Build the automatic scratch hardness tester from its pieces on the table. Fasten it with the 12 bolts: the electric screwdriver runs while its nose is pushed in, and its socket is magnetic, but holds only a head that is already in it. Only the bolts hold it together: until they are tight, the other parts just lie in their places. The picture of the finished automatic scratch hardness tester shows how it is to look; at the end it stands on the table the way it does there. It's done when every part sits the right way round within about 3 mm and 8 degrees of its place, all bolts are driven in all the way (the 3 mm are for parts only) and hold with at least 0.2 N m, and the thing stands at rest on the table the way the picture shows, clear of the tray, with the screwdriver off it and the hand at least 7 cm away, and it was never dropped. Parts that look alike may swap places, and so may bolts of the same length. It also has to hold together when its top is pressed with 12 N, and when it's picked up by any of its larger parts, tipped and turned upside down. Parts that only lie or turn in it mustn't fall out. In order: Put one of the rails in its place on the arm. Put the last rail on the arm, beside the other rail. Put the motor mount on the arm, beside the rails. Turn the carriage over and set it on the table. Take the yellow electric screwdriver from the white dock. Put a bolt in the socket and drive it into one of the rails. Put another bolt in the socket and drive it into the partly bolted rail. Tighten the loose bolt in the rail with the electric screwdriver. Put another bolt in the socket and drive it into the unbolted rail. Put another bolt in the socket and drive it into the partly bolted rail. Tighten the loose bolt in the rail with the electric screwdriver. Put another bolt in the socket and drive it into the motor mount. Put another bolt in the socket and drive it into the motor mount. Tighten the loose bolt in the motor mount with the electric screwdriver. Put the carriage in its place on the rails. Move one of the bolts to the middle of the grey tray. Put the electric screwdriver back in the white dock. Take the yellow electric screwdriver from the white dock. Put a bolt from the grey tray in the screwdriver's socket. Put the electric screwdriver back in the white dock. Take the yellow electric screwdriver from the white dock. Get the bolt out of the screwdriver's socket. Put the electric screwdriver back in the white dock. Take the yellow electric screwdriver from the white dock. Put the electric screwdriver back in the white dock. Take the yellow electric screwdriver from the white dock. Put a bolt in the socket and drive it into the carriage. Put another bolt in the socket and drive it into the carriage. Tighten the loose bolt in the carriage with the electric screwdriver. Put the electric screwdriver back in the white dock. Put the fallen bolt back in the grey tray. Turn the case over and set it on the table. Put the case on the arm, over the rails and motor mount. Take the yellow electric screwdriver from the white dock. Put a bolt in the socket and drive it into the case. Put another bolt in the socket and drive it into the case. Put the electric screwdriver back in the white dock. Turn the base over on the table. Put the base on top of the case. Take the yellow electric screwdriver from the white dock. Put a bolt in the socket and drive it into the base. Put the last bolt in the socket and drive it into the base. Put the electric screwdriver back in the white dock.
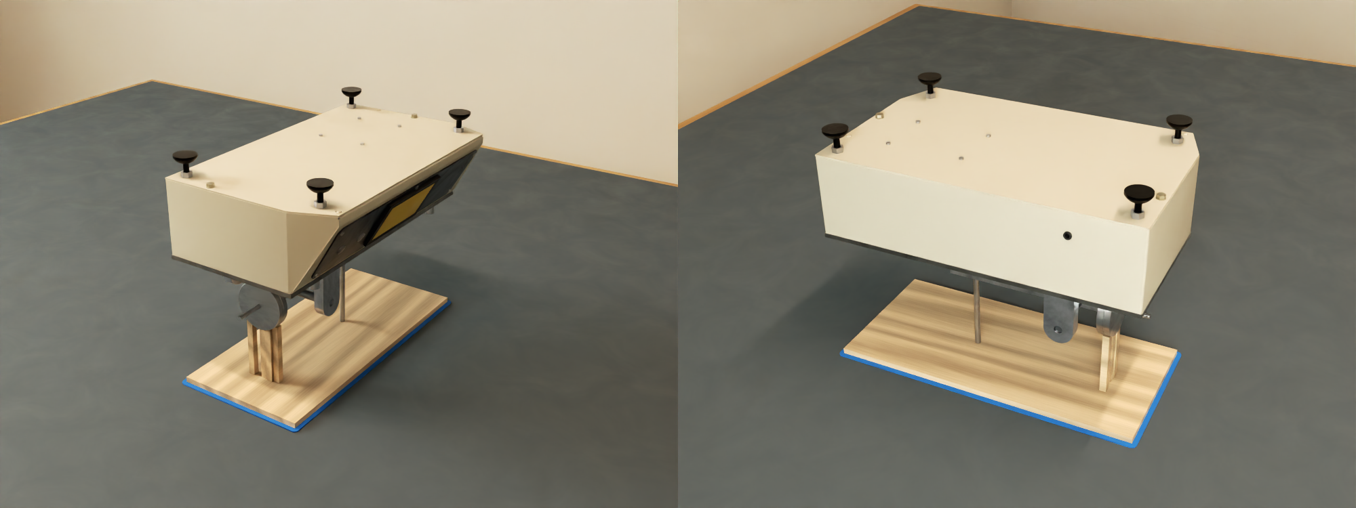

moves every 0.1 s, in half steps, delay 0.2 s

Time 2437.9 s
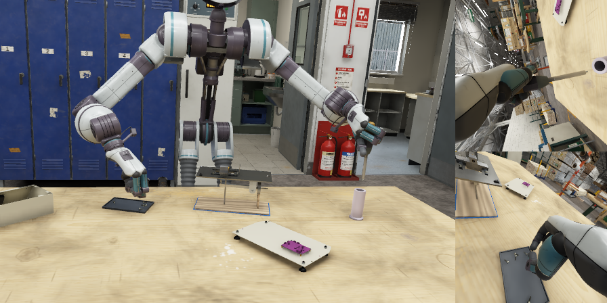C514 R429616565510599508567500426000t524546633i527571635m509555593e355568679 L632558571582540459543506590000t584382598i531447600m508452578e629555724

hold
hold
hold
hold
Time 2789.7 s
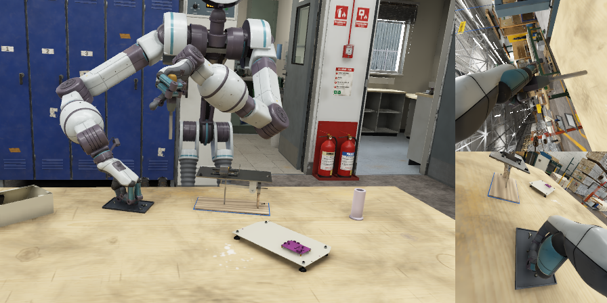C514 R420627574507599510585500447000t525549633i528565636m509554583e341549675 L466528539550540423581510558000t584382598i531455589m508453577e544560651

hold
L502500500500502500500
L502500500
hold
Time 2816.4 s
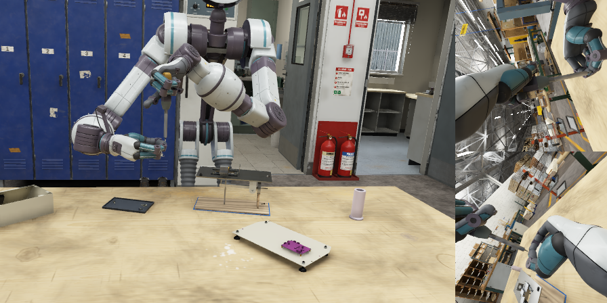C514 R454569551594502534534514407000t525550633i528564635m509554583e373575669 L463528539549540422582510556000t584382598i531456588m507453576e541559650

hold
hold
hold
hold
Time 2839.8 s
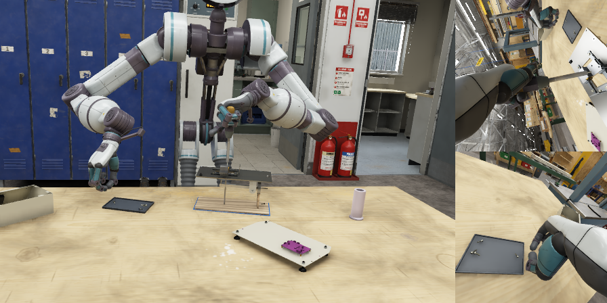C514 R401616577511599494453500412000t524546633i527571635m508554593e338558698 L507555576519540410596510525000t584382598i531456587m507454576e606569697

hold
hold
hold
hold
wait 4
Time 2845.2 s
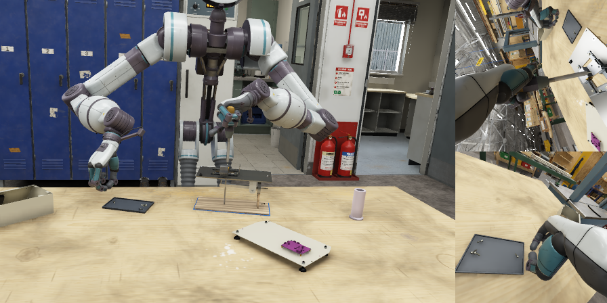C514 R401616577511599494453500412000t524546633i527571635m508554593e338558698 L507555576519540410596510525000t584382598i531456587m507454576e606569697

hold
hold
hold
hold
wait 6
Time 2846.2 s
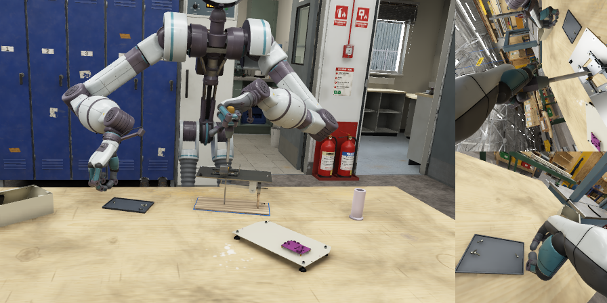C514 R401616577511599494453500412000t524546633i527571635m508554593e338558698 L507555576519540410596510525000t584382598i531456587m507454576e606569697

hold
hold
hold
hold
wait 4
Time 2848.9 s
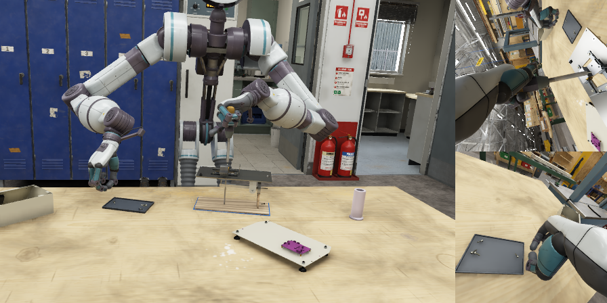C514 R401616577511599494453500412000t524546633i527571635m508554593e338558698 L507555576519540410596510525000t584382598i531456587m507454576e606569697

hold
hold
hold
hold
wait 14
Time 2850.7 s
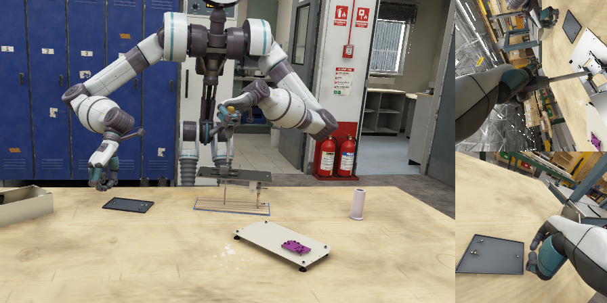C514 R401616577511599494453500412000t524546633i527571635m508554593e338558698 L507555576519540410596510525000t584382598i531456587m507454576e606569697

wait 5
L500502502
L502508502
L502512502502500502500
L500514500
L500510500
L500508500
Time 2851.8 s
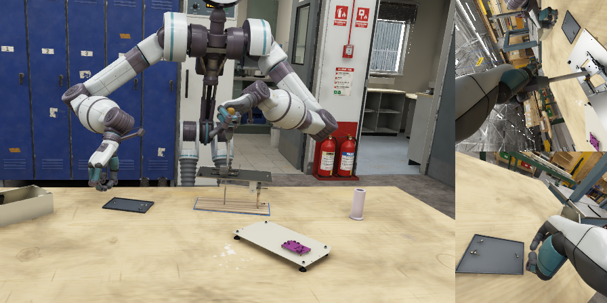C514 R401616577511599494453500412000t524546633i527571635m508554593e338558698 L507557576519540410596510525000t584382598i531456587m507454576e606569698

L500506500
hold
hold
hold
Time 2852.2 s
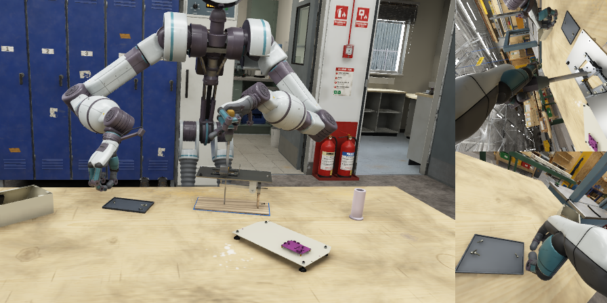C514 R401616577511599494453500412000t524546633i527571635m508554593e338558698 L507558576519540410596511525000t584382598i531456587m507454576e606570698

Lm500497495
hold
hold
hold
hold
hold
Li500500495
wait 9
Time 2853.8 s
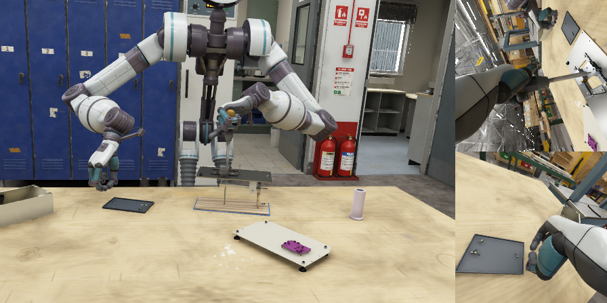C514 R401616577511599494453500412000t524546633i527571635m508554593e338558698 L507558576519541411596511525000t584382598i531456587m507454576e606570698

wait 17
L500500500
L500498502
L499496506500500500500
L498496510502500500500
L498496512
L498500510
L499500506
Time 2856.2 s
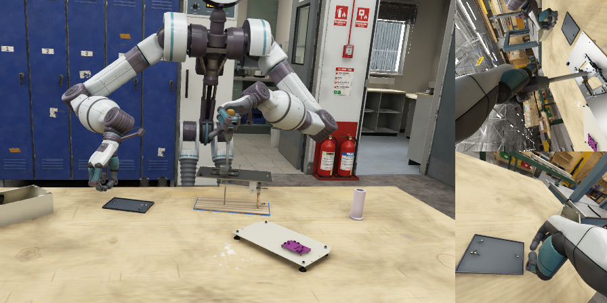C514 R401616577511599494453500412000t524546633i527571635m508554593e338558698 L507558577519541411596511525000t584382598i531456587m507454576e606570698

hold
L500500502
hold
hold
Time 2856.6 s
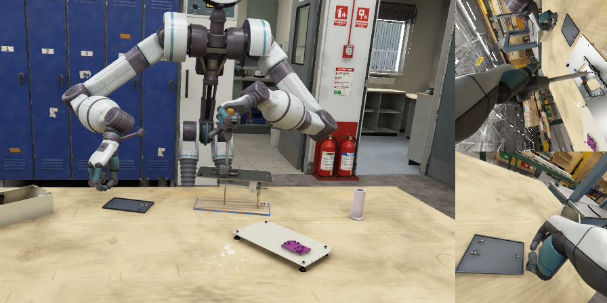C514 R401616577511599494453500412000t524546633i527571635m508554593e338558698 L507558578519541411596511525000t584382598i531456587m507454576e606570699

hold
hold
hold
hold
hold
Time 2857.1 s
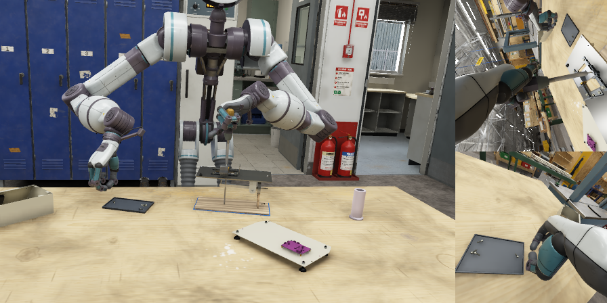C514 R401616577511599494453500412000t524546633i527571635m508554593e338558698 L507558578519541411596511525000t584382598i531456587m507454576e606570699

hold
hold
hold
hold
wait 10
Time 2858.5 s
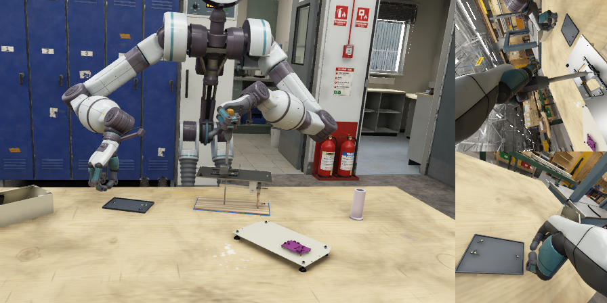C514 R401616577511599494453500412000t524546633i527571635m508554593e338558698 L507558578519541411596511525000t584382598i531456587m507454576e606570699

hold
hold
hold
hold
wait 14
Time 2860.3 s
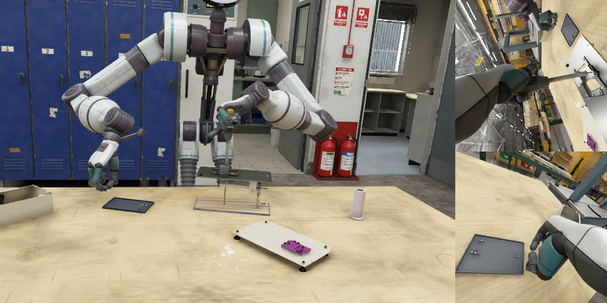C514 R401616577511599494453500412000t524546633i527571635m508554593e338558698 L507558578519541411596511525000t584382598i531456587m507454576e606570699

hold
hold
hold
hold
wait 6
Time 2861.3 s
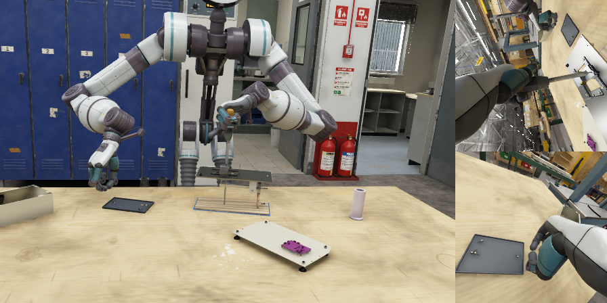C514 R401616577511599494453500412000t524546633i527571635m508554593e338558698 L507558578519541411596511525000t584382598i531456587m507454576e606570699

hold
hold
hold
hold
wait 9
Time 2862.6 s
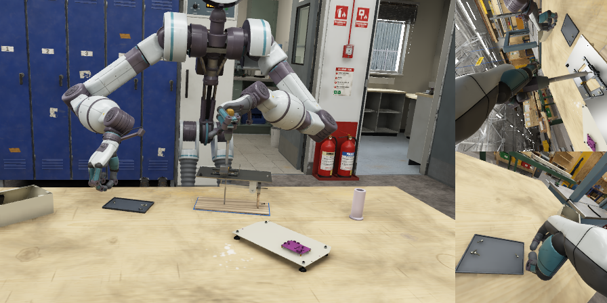C514 R401616577511599494453500412000t524546633i527571635m508554593e338558698 L507558578519541411596511525000t584382598i531456587m507454576e606570699

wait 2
L502498500
hold
L502498500500500500500
hold
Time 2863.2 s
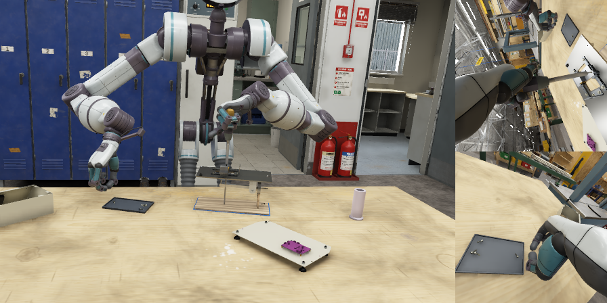C514 R401616577511599494453500412000t524546633i527571635m508554593e338558698 L507558578519541411596511525000t584382598i531456587m507454576e606570699

hold
hold
hold
hold
hold
hold
hold
hold
hold
hold
hold
hold
hold
hold
hold
hold
hold
hold
hold
hold
hold
hold
hold
hold
hold
hold
hold
hold
hold
hold
hold
hold
hold
hold
hold
hold
hold
hold
hold
hold
hold
hold
hold
hold
hold
hold
hold
hold
hold
hold
hold
hold
hold
hold
hold
hold
hold
hold
hold
hold
hold
hold
hold
hold
hold
hold
hold
L500500502
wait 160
L500500500
L500500498
hold
L502500502500498500500
L499500504
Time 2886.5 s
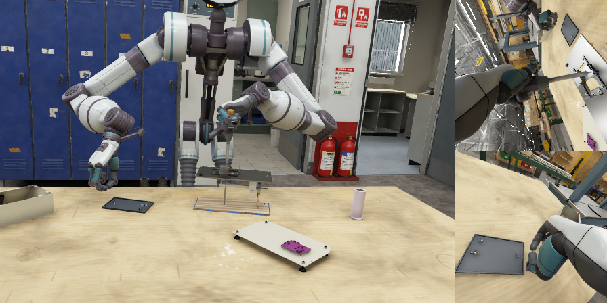C514 R401616577511599494453500412000t524546633i527571635m508554593e338558698 L507558578519541411596511525000t584382598i531456587m507454576e606570700

L497500504
hold
L498500498
hold
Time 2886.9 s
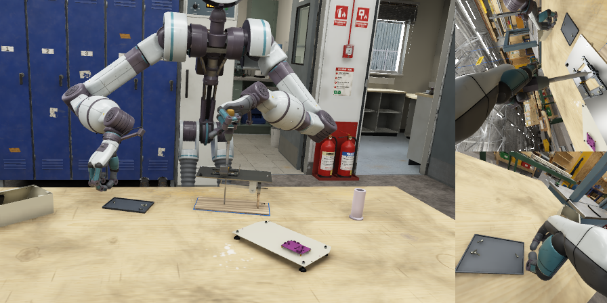C514 R401616577511599494453500412000t524546633i527571635m508554593e338558698 L507558579520540411596511526000t584382598i531456587m507454576e606571700

L500500498i501500495
L502498500
L502498502
L499498504
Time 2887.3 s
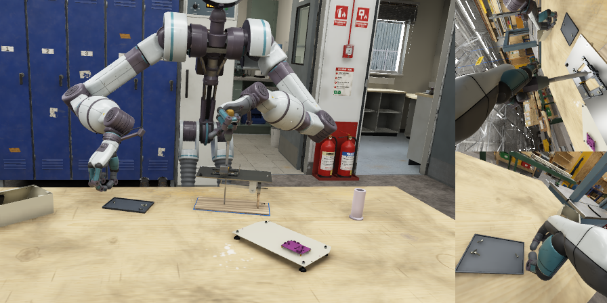C514 R401616577511599494453500412000t524546633i527571635m508554593e338558698 L507558578520541411596510526000t584382598i531456587m507454576e606571700

L498498500
hold
L500500500
hold
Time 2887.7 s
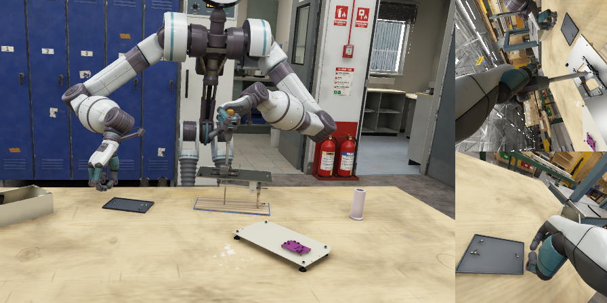C514 R401616577511599494453500412000t524546633i527571635m508554593e338558698 L507558579520540411596511526000t584382598i531456587m507454576e606571700

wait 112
L500500500
hold
L500502502
hold
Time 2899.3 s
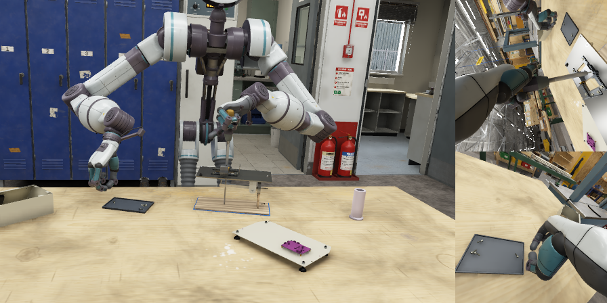C514 R401616577511599494453500412000t524546633i527571635m508554593e338558698 L507558579520540411596511526000t584382598i531456587m507454576e606571700

L500500500
hold
L502498500502502502500
L504500501
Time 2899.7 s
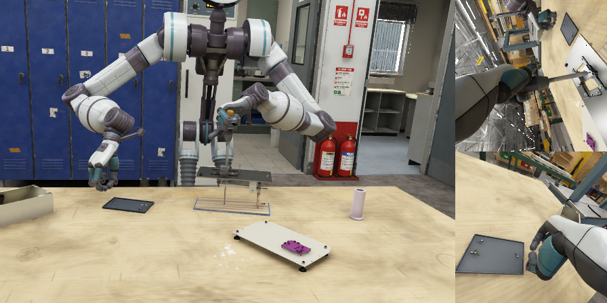C514 R401616577511599494453500412000t524546633i527571635m508554593e338558698 L507559579520540411596511526000t584382598i531456587m507454576e606571700

L506500501
hold
L502498502
hold
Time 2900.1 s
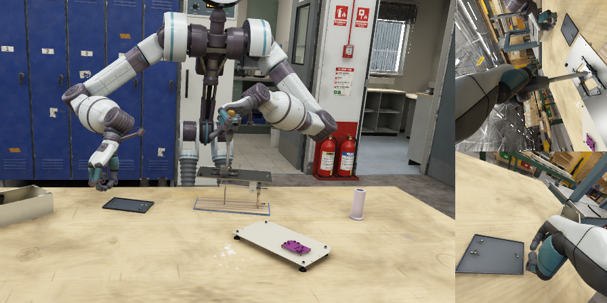C514 R401616577511599494453500412000t524546633i527571635m508554593e338558698 L508559579519541410596511525000t584382598i531456587m507454576e607570701

hold
Lm500497495
hold
hold
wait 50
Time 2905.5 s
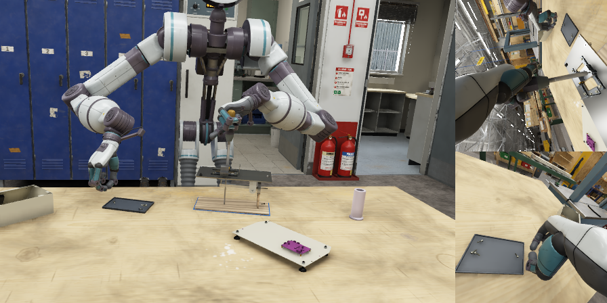C514 R401616577511599494453500412000t524546633i527571635m508554593e338558698 L508559579519540410596511525000t584382598i531456587m507454576e607570701

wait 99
L500500500
L500502500
L500502500500500498500
L500502500
L498502500
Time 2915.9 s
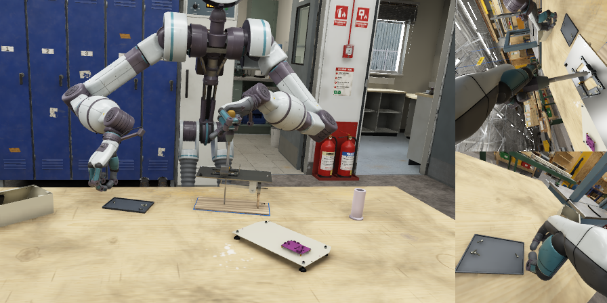C514 R401616577511599494453500412000t524546633i527571635m508554593e338558698 L508559579519540410596511525000t584382598i531457587m507454576e607570701

hold
L500502500
hold
hold
hold
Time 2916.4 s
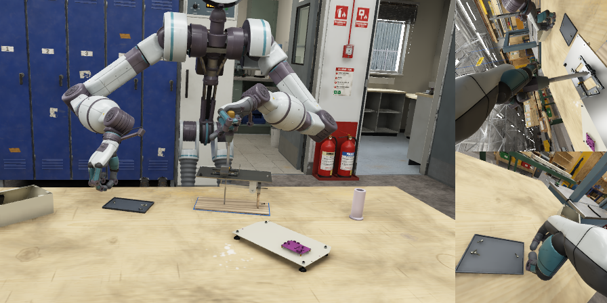C514 R401616577511599494453500412000t524546633i527571635m508554593e338558698 L508559579519540410596511525000t584382598i531457587m507454576e607570701

hold
hold
hold
hold
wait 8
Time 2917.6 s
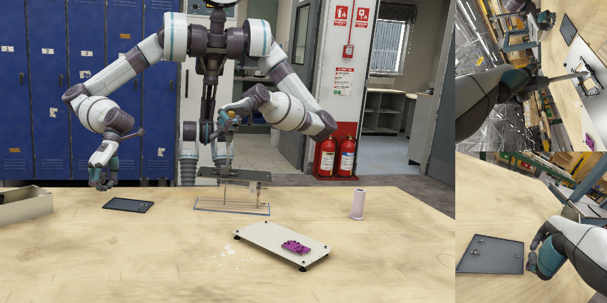C514 R401616577511599494453500412000t524546633i527571635m508554593e338558698 L508560579519541411596511525000t584382598i531457587m507454576e607570701

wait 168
L500502500498500500500
L498506500
L498510502498500500500
Li500499495
hold
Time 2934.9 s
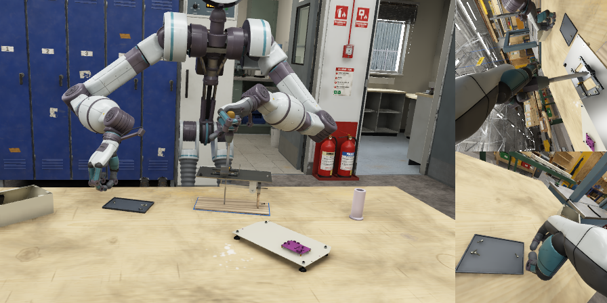C514 R401616577511599494453500412000t524546633i527571635m508554593e338558698 L508560579519540410596511525000t584382598i531457587m507454576e606571701

L500506498
hold
hold
L502506500
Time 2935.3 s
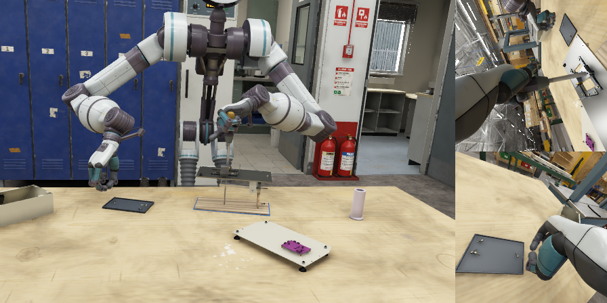C514 R401616577511599494453500412000t524546633i527571635m508554593e338558698 L508560579519540410596511525000t584382598i531457587m507454575e606571702

hold
L500506498
hold
L502504498
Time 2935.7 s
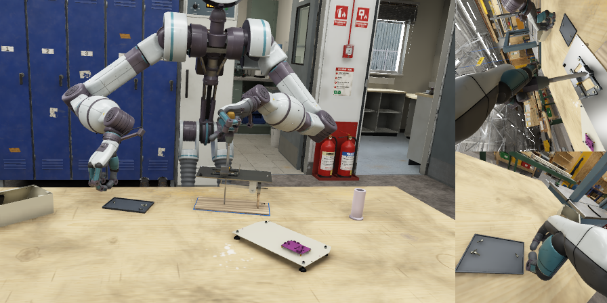C514 R401616577511599494453500412000t524546633i527571635m508554593e338558698 L508560579519540410596511525000t584382598i531457587m507454575e607571702

L502504500
L500504500
hold
L500506498
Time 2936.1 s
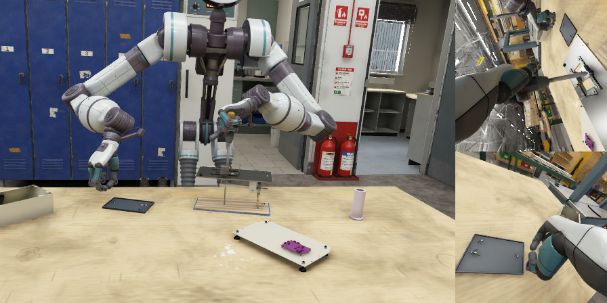C514 R401616577511599494453500412000t524546633i527571635m508554593e338558698 L508560579519540410596511525000t584382598i531457587m507454575e607571702

hold
hold
hold
hold
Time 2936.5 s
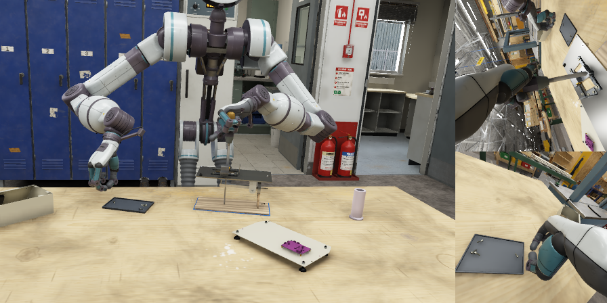C514 R401616577511599494453500412000t524546633i527571635m508554593e338558698 L508560579519540410596511525000t584382598i531457587m507454575e606571702

hold
hold
hold
hold
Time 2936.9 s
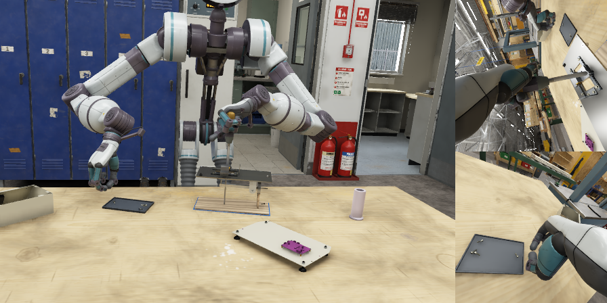C514 R401616577511599494453500412000t524546633i527571635m508554593e338558698 L508560579519540410596511525000t584382598i531457587m507454575e606571702

L500502500
L500498500
L500498500500500500500
hold
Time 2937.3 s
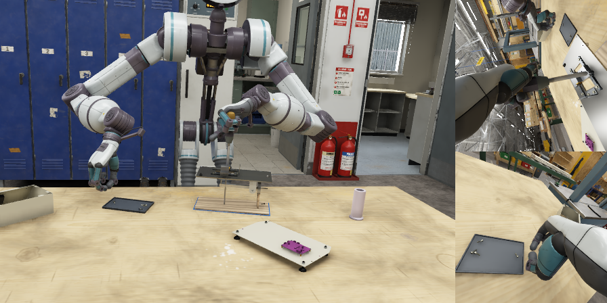C514 R401616577511599494453500412000t524546633i527571635m508554593e338558698 L508560579519540410596511525000t584382598i531457587m507454575e606571702

L500498500
L500498500
hold
hold
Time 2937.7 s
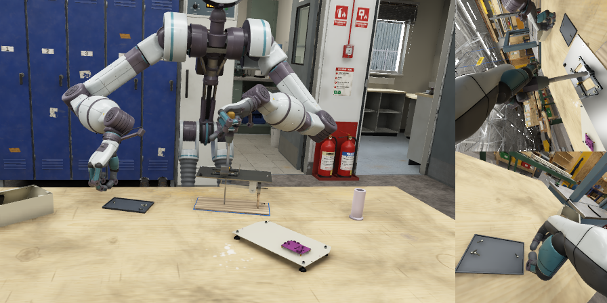C514 R401616577511599494453500412000t524546633i527571635m508554593e338558698 L508560579519540410596511525000t584382598i531457587m507454576e607571701

hold
hold
hold
hold
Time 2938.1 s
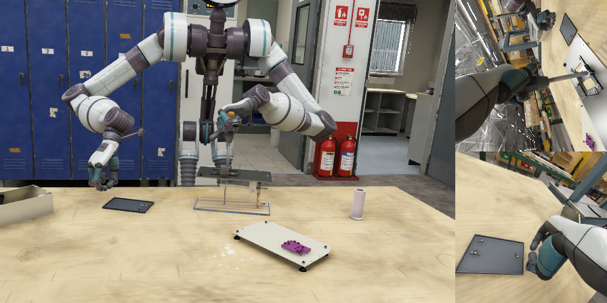C514 R401616577511599494453500412000t524546633i527571635m508554593e338558698 L508560579519540410596511525000t584382598i531457587m507454576e606571702

hold
hold
hold
hold
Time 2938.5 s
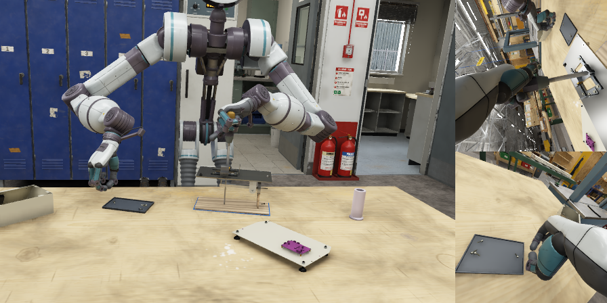C514 R401616577511599494453500412000t524546633i527571635m508554593e338558698 L508560579519540410596511525000t584382598i531457587m507454576e606571702

hold
hold
hold
hold
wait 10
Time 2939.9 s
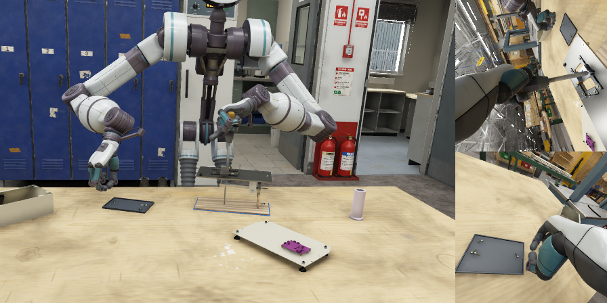C514 R401616577511599494453500412000t524546633i527571635m508554593e338558698 L508560579519540410596511525000t584382598i531457587m507454576e606571702

hold
hold
hold
hold
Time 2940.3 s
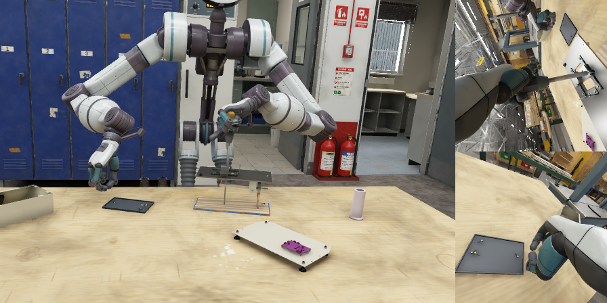C514 R401616577511599494453500412000t524546633i527571635m508554593e338558698 L508560579519540410596511525000t584382598i531457587m507454576e607571702

hold
hold
hold
hold
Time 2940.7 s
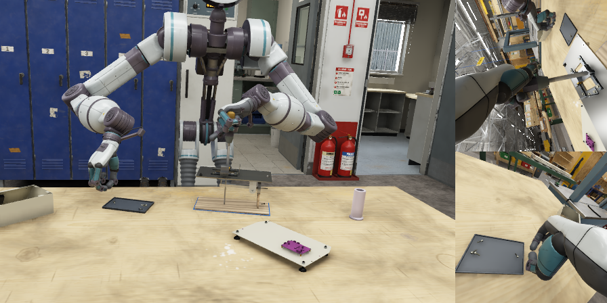C514 R401616577511599494453500412000t524546633i527571635m508554593e338558698 L508560579519540410596511525000t584382598i531457587m507454576e607571702

hold
hold
hold
hold
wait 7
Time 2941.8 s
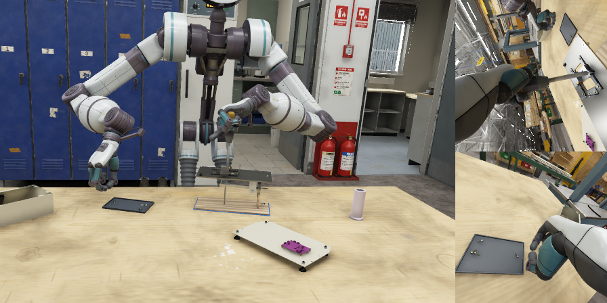C514 R401616577511599494453500412000t524546633i527571635m508554593e338558698 L508560579519540410596511525000t584382598i531457587m507454576e607571702

hold
hold
hold
hold
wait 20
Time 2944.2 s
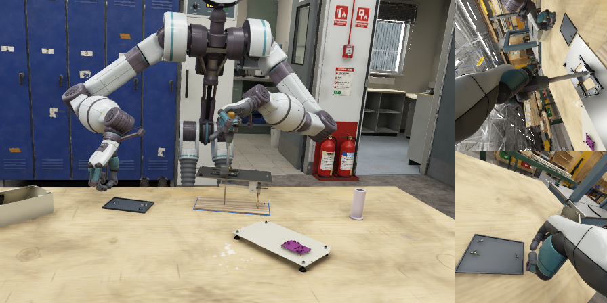C514 R401616577511599494453500412000t524546633i527571635m508554593e338558698 L508560579519540410596511525000t584382598i531457587m507454576e607571702

hold
hold
hold
hold
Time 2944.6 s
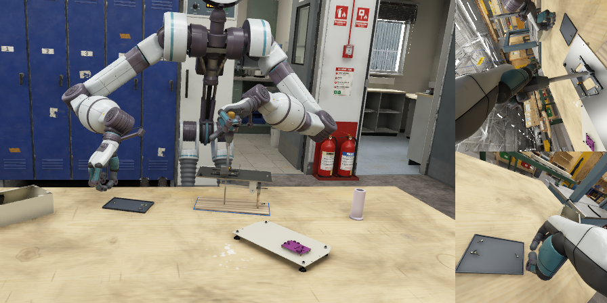C514 R401616577511599494453500412000t524546633i527571635m508554593e338558698 L508560579519540410596511525000t584382598i531457587m507454576e607571702

hold
hold
hold
hold
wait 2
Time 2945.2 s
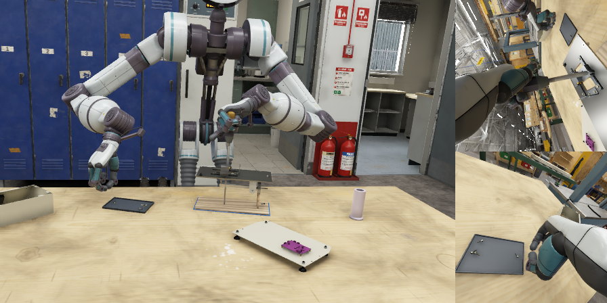C514 R401616577511599494453500412000t524546633i527571635m508554593e338558698 L508560579519540410596511525000t584382598i531457587m507454576e607571702

hold
hold
hold
hold
